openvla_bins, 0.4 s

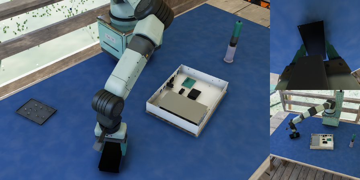R -77 206 925, 1 74 68, 99 10 -12, 69. Camera 830, 0 -74 -68

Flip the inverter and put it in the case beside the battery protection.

128 126 126 128 128 128 159
